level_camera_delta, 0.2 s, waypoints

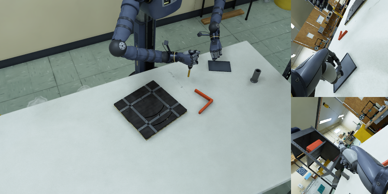R 317 1100 1263, 91 -13 40, 38 -19 -91, 0, tips 54 100 78, 22 35 62, 5 30 59, -11 27 54, -27 39 71. L 468 1334 1437, 25 89 -38, 28 31 91, 0, tips 18 -40 106, 19 -52 108, 7 -44 68, -10 -41 60, -22 -41 55. Base. Camera 1369, 0 77 64, 100 0 0

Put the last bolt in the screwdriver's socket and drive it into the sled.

R500500500500500500500t500500500i500501499m500502499r501501498l500501497 L504499499494515490500t500497499i501503498m500500500r500500500l500500499
